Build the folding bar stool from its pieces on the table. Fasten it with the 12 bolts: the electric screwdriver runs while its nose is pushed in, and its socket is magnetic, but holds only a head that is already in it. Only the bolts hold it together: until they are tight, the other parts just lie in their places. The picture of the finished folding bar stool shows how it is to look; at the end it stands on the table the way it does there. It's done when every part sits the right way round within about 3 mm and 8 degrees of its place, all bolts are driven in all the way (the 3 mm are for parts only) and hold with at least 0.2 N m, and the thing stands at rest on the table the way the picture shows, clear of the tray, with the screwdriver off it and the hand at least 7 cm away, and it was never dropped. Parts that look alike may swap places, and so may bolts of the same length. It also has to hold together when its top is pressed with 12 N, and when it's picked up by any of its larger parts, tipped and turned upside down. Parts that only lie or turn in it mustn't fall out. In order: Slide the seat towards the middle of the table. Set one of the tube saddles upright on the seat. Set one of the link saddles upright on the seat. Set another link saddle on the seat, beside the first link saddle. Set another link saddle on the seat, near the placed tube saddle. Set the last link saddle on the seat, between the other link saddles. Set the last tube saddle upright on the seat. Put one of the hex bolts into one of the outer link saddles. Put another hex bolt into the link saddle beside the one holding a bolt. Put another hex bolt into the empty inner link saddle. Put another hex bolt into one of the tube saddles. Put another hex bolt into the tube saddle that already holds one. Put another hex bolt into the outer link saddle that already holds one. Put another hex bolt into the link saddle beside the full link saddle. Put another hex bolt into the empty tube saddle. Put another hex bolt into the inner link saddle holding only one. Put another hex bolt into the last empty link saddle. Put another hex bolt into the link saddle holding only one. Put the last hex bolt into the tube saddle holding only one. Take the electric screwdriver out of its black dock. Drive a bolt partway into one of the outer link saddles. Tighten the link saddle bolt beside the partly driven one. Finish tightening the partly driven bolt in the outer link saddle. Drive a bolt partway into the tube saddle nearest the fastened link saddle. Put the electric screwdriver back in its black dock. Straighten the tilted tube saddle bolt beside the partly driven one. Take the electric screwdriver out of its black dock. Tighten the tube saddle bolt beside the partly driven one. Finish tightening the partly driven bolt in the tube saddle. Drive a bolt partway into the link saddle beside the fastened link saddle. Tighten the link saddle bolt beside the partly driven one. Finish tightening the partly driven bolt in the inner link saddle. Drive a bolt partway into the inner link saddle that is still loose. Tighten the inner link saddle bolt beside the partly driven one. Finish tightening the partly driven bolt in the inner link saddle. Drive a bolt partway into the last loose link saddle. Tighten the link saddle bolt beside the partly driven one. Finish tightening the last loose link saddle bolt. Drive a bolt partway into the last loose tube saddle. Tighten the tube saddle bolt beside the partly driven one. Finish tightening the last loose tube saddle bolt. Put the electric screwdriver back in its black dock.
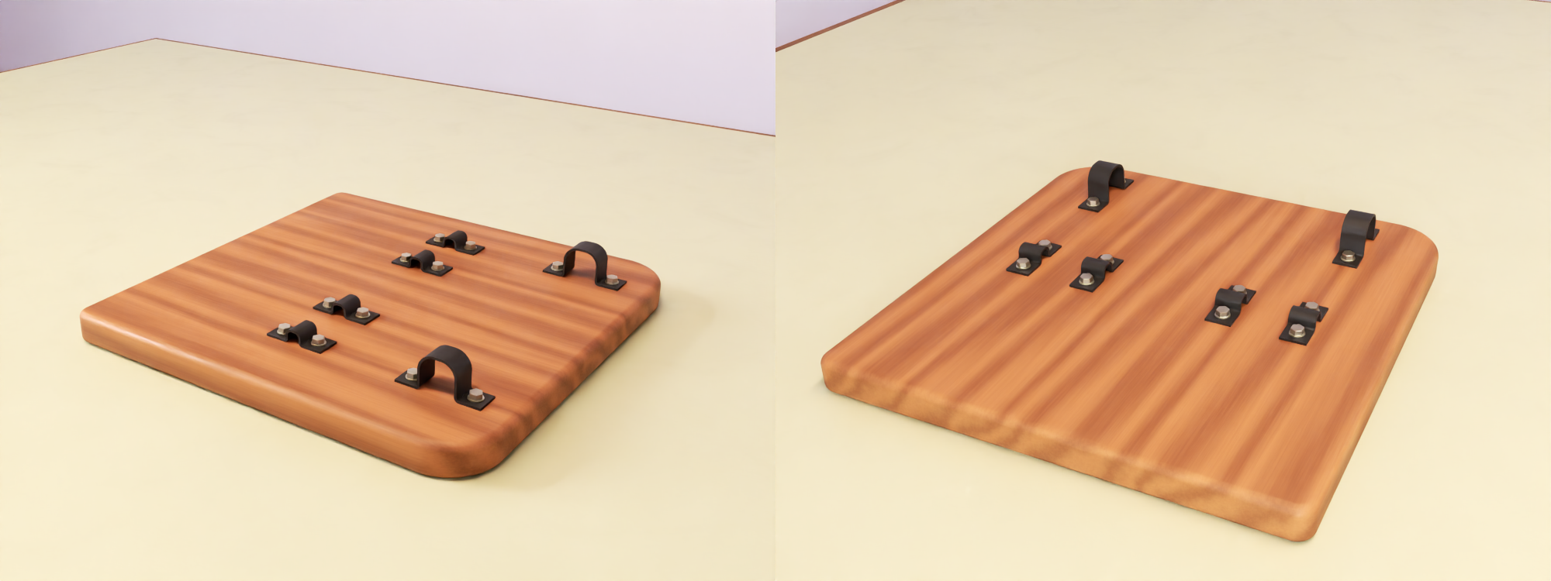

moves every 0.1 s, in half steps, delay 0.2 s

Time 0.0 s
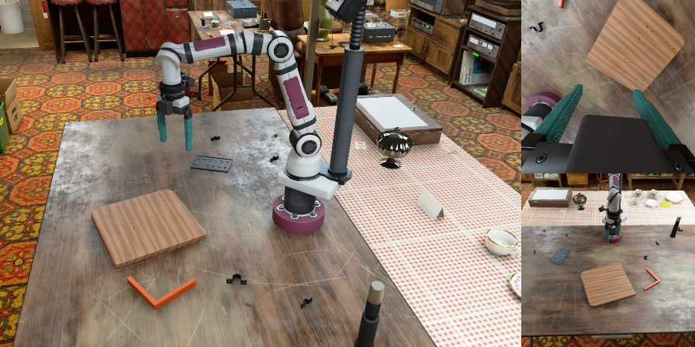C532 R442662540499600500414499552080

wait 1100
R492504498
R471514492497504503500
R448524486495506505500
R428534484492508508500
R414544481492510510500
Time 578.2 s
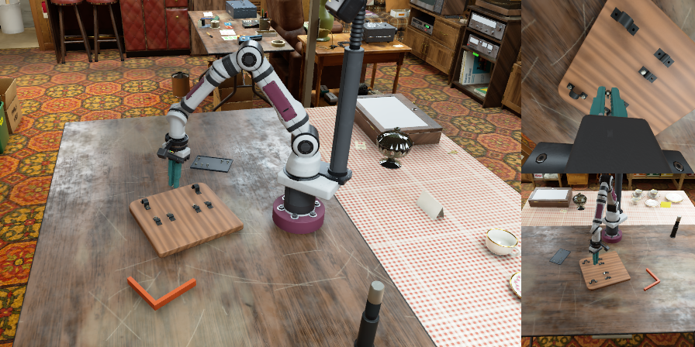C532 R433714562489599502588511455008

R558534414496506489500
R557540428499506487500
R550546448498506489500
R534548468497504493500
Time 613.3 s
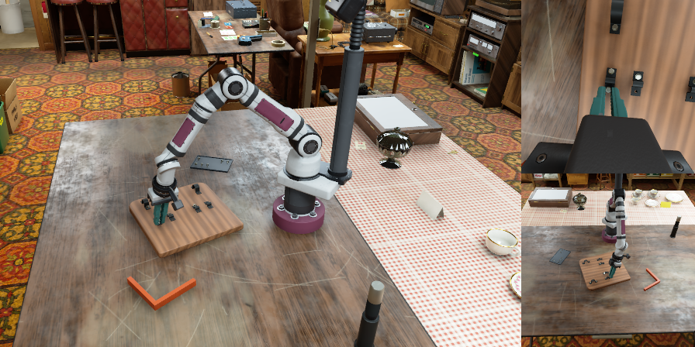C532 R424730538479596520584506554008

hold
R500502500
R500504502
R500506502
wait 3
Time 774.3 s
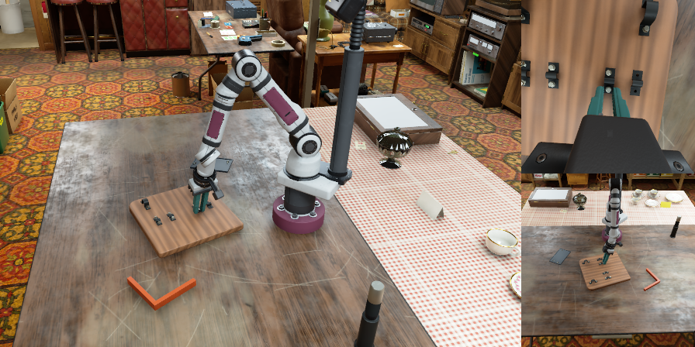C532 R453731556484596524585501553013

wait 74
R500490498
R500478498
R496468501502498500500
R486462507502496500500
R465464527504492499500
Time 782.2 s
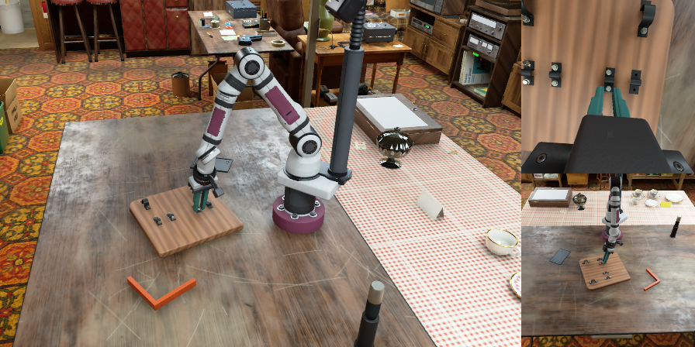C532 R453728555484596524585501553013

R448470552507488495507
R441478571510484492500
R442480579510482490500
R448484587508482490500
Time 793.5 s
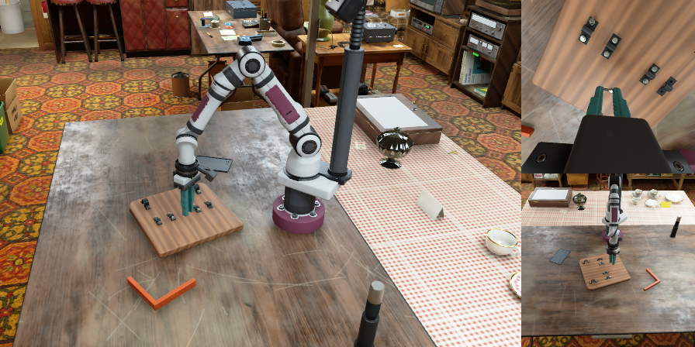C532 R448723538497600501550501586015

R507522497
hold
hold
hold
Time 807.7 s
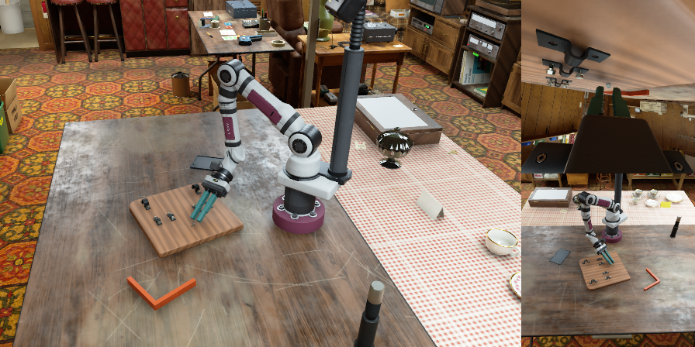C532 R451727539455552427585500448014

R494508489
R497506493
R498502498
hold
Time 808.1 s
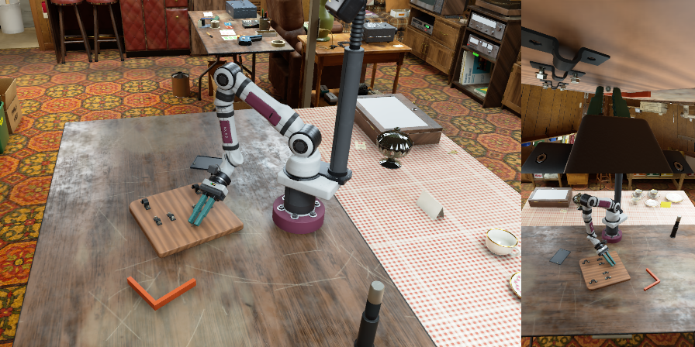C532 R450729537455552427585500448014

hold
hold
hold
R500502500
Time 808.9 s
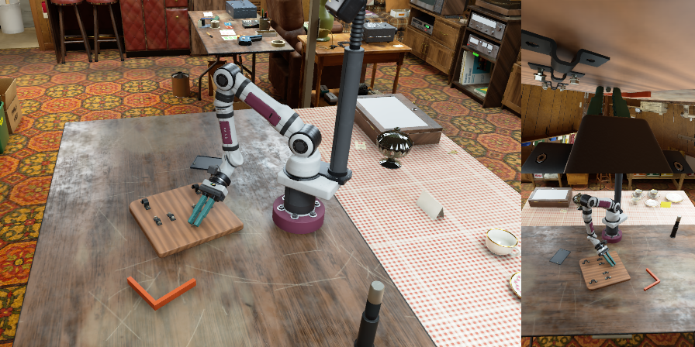C532 R450729537455552427585500448013

hold
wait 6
R498498500
R498490500
R500482500
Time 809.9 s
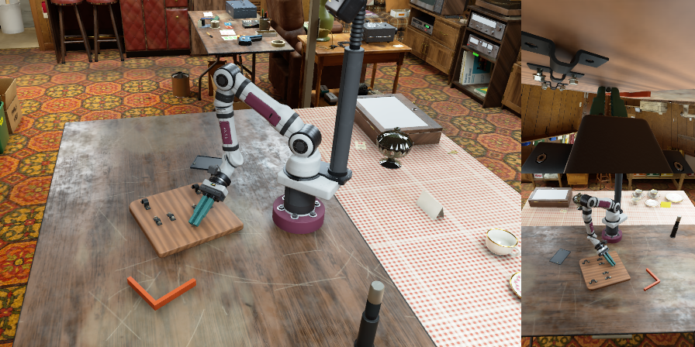C532 R450729537455551427585500448008

R500480500
R500486500
hold
hold
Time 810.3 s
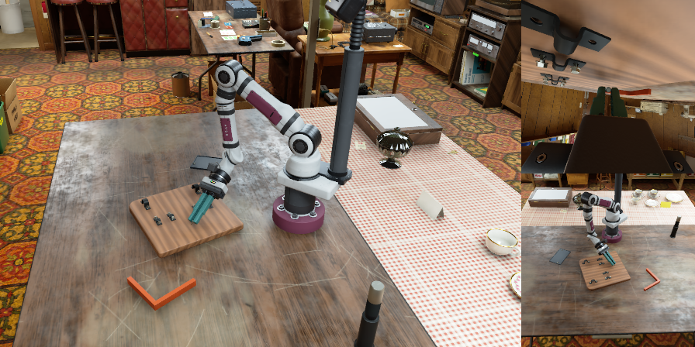C532 R449726537455552427585500448008

hold
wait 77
R500492500
R502480500
R510468494500496498500
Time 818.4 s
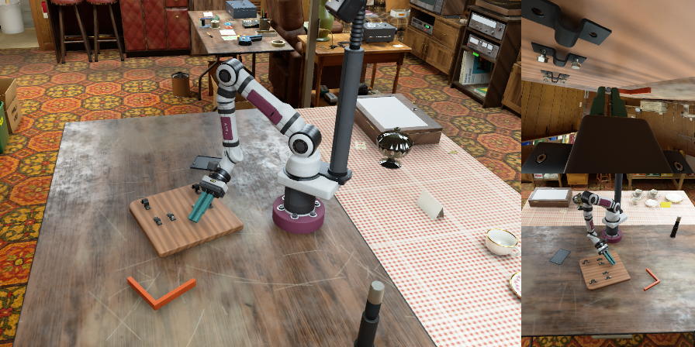C532 R450725537455552427585500448008

R520460484499488496500
R544460469500474490500
R571468456503458484500
R593478461513450478500
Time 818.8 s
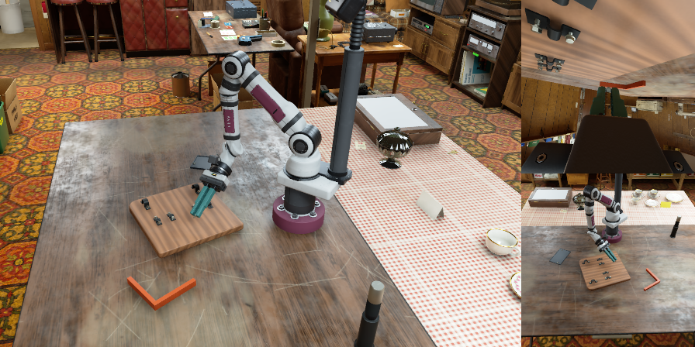C532 R453718534461554425588498453008

R604488476520446474500
R600498501530446476500
R589506524538448478500
R572514544545454483500
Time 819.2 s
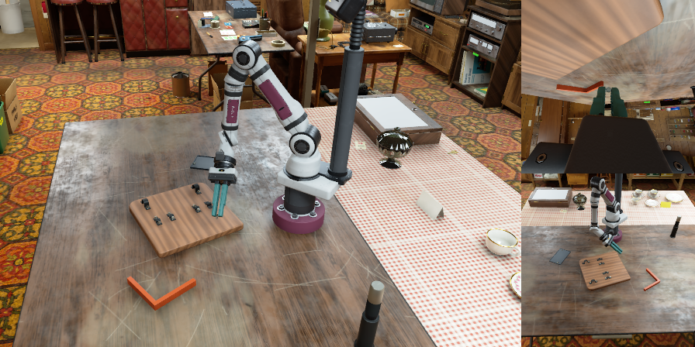C532 R472715528497566425598487484008

R556520561550458488500
R534518577555460494500
R512516585557464500500
R489512588558466509500
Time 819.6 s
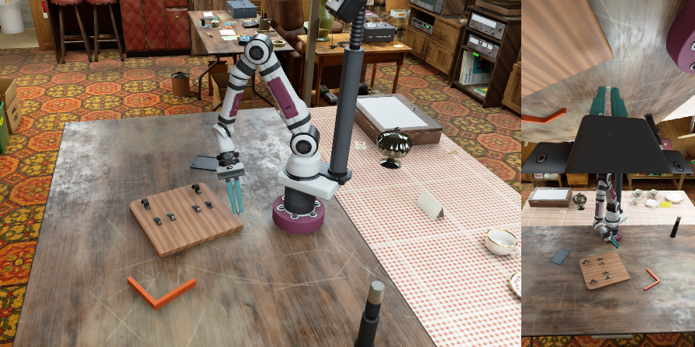C532 R487718538524585453597478510008

R469508585556466516500
R450504577554466524500
R434502565548466531500
R423500543539466535500
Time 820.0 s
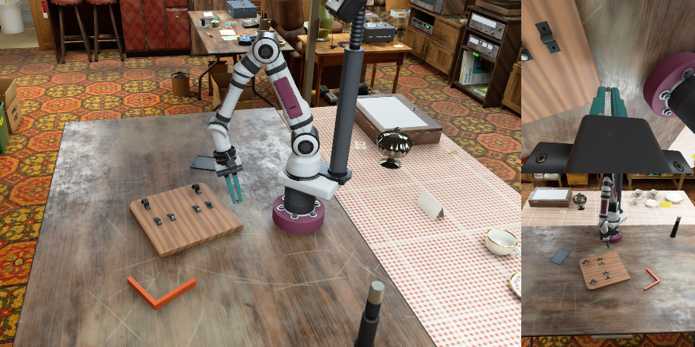C532 R483720556522597496595479525008

R416498520533464538500
R428508501522466531500
R447522488512474521500
R470532485504484511500
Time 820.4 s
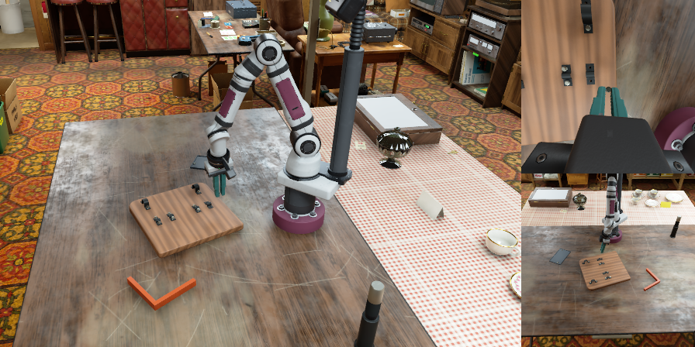C532 R467720564496597524590493544008

R490536490
R501526496
hold
hold
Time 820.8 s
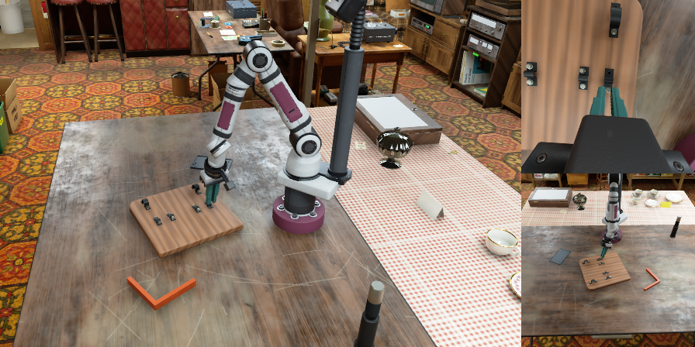C532 R462727561487596527585497552008

hold
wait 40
R500508502
R500514502
R500512502
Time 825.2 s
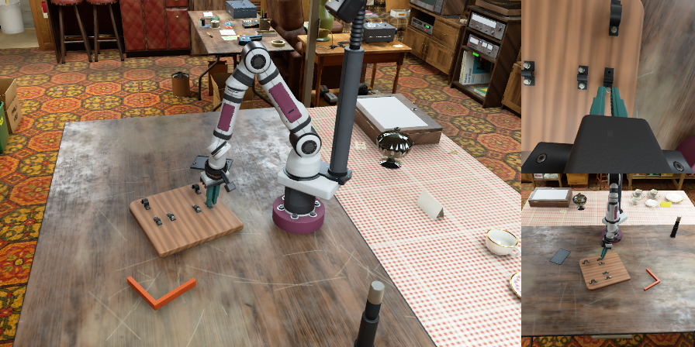C532 R462727561487596526585498552008

hold
hold
hold
hold
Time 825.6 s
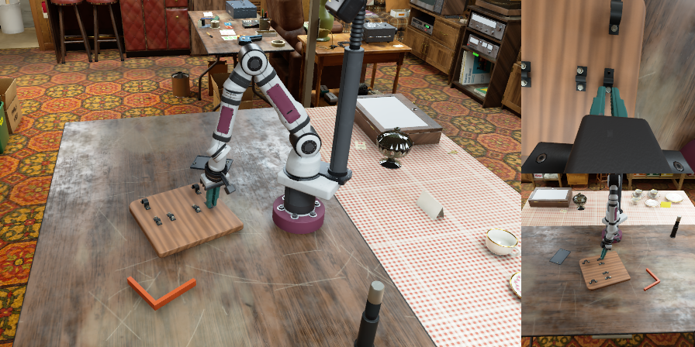C532 R462730562487596526585498552008

hold
hold
R498498500
hold
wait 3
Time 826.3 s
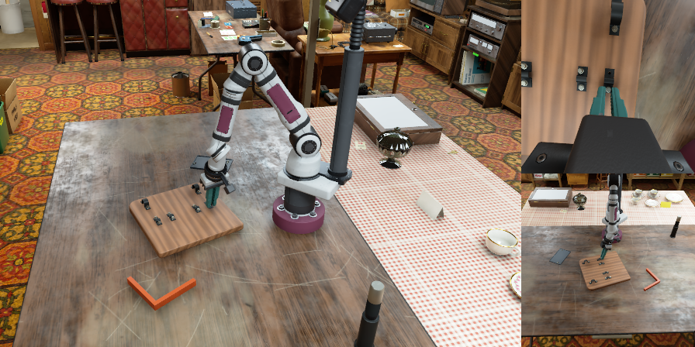C532 R462729562487596526585498552008

hold
R500502500
R500506500
R500508500
R500506500
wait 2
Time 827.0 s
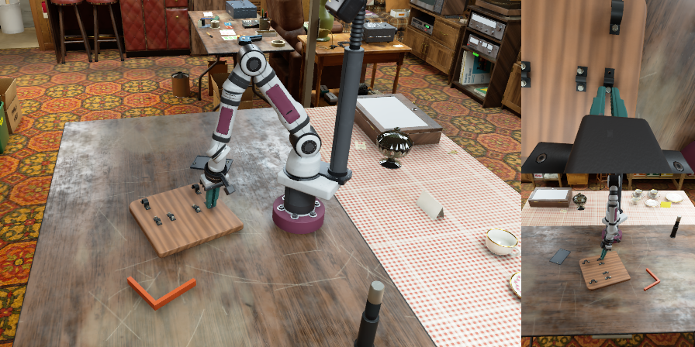C532 R462730562487596526585497552008

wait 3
R500504500
R500506498
hold
R500502500
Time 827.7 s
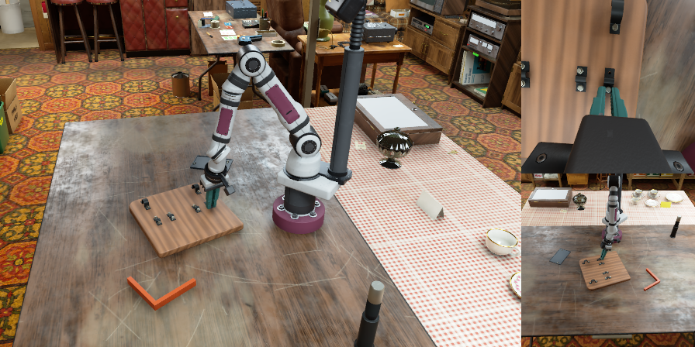C532 R462731562487596526585498552008

hold
hold
hold
hold
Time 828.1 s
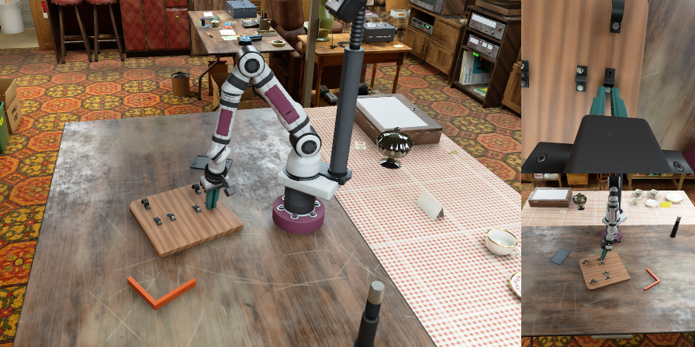C532 R462731562487596526585498552008

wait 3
R502502502
hold
R502502502
hold
hold
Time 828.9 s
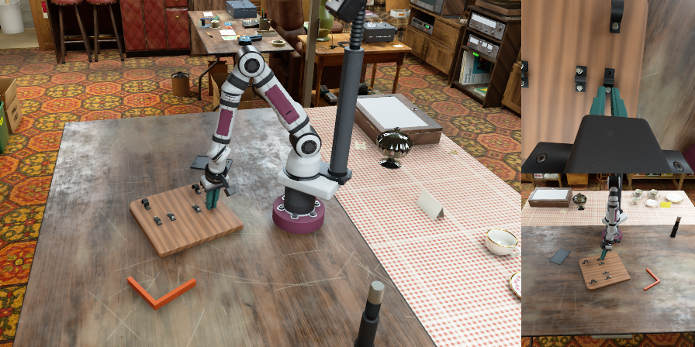C532 R462731562487596526585498552008

hold
R500500502500498500515
R500500502500498500505
R500502500
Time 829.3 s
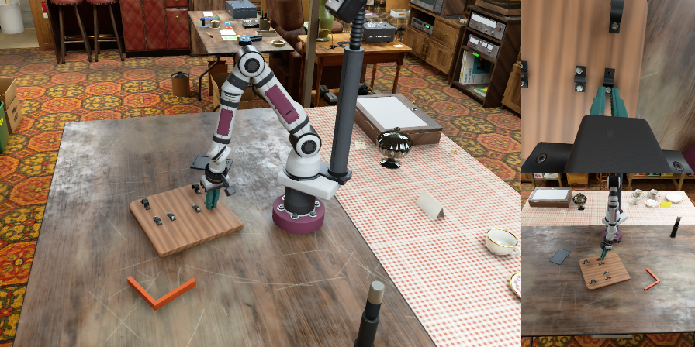C532 R462731562486596526585498552008

hold
hold
hold
hold
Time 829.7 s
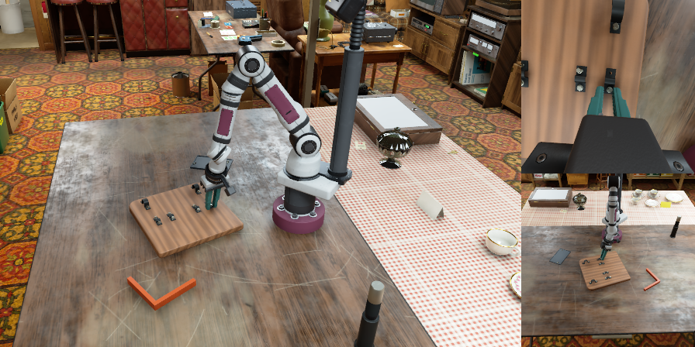C532 R462731562486596526585498553013

hold
hold
hold
hold
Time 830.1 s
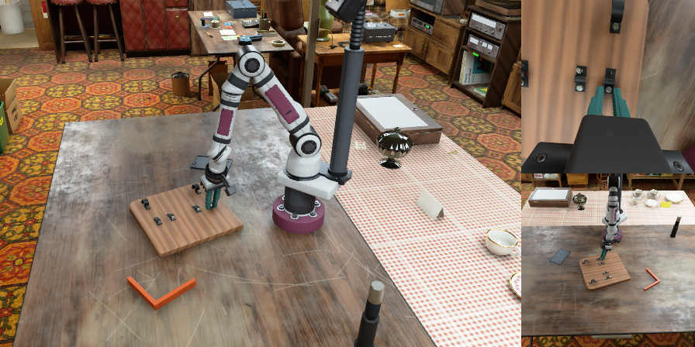C532 R462731562486596526585498553014

hold
hold
hold
hold
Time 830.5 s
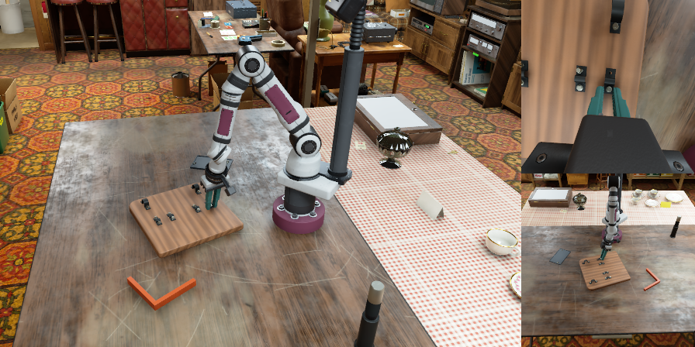C532 R462731562486596526585498553014

hold
hold
hold
hold
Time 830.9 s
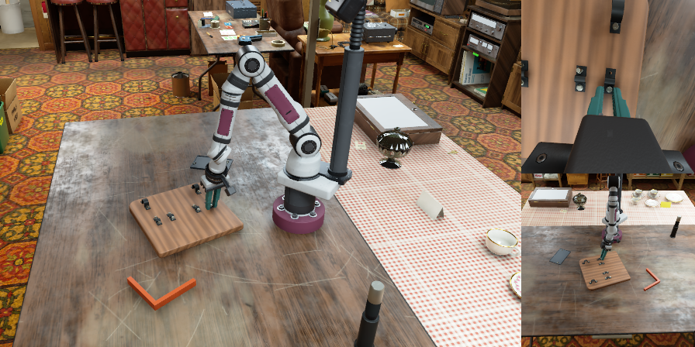C532 R462731562486596526585498553014

hold
hold
hold
hold
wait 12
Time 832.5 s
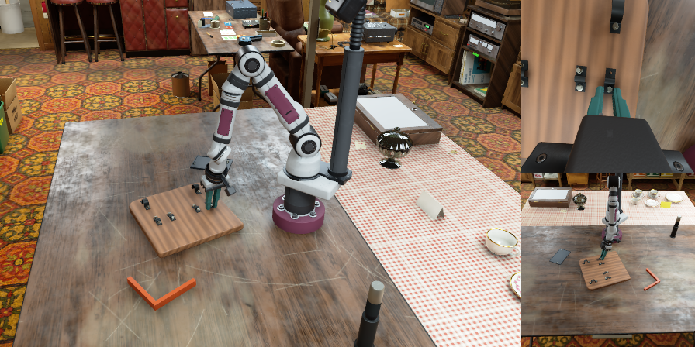C532 R462731562486596526585498553013

hold
hold
hold
hold
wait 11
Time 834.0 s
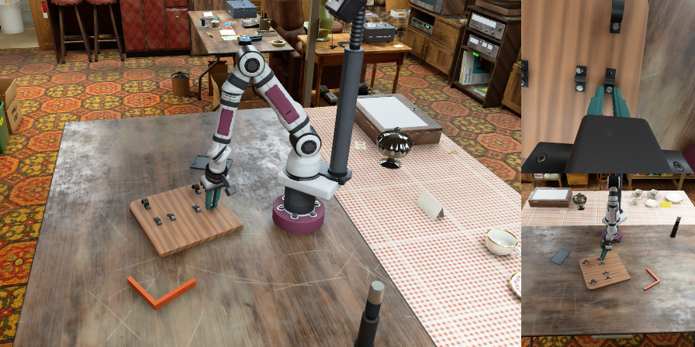C532 R462731562486596526585498553014

hold
hold
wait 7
R500500500
R500492500
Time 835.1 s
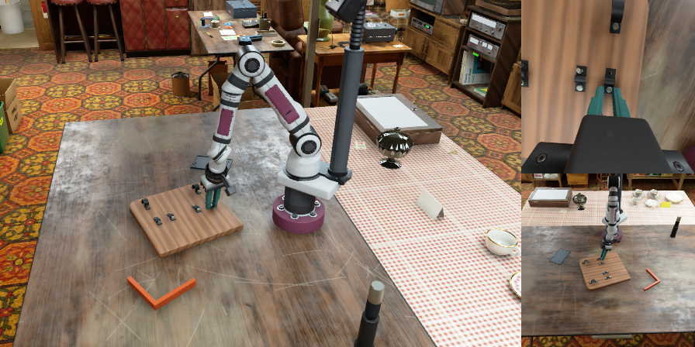C532 R462731562486596526585498553013

R500480498502502500500
R498468502502504502500
R492462507500508502500
R480464526497524505500
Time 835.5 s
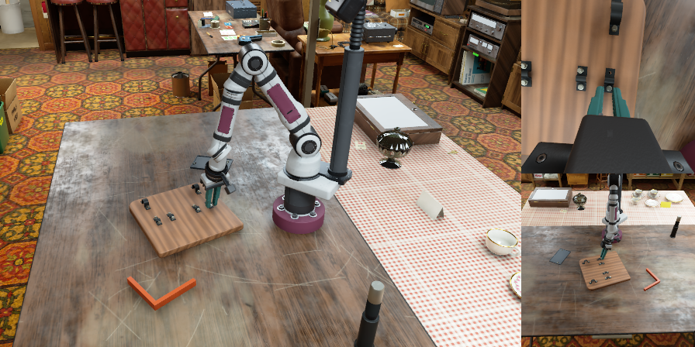C532 R462728562486595527585498552013

R465472550495542511507
R458478569497556514500
R462480578497560512500
R472482582497560512500
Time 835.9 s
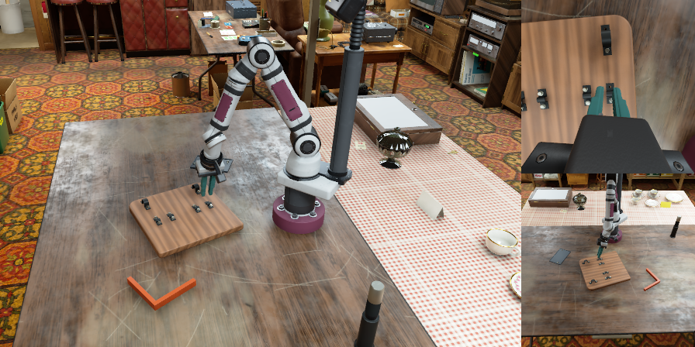C532 R457722569486595527594504533019

R479484586497560512500
R487490585496562509500
R494494585496562509500
R502496586496562507500
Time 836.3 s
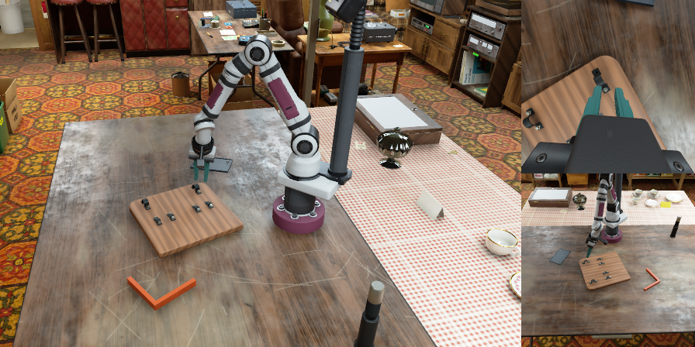C532 R451718587491596528599512489020

R506496585494562507500
R514500585492560507500
R520506586492560507500
R527510584492562507500
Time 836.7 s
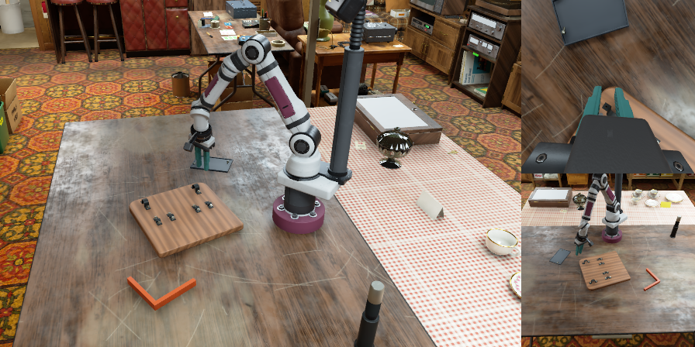C532 R452717604498597524583515447020

R529512582492562507500
R533514581490560506500
R538518580489560506500
R543520577489560506500
